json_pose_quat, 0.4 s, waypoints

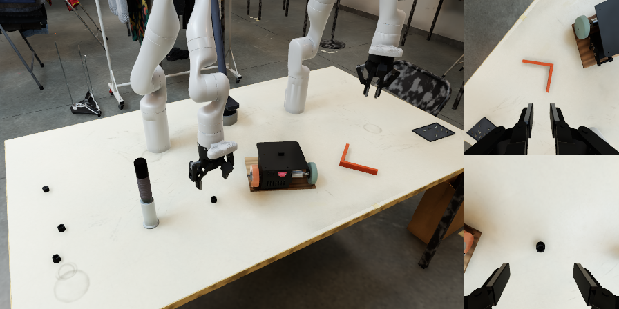R 436 -277 88, 1 0 -100, 11 -99 0, 85. L 488 283 291, 0 0 -100, -71 -70 0, 24. Camera 1190 -627 787, -71 39 -59, 48 88 1
{"right": {"position": [0.436, -0.277, 0.088], "rotation": [0.001, -0.999, -0.054, -0.003], "gripper": 0.085}, "left": {"position": [0.488, 0.283, 0.291], "rotation": [0.001, -0.923, 0.384, 0.002], "gripper": 0.024}}

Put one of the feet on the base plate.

{"right": {"position": [0.437, -0.276, 0.062], "gripper": 0.038}, "left": {"rotation": [0.000, -0.923, 0.384, 0.002]}}
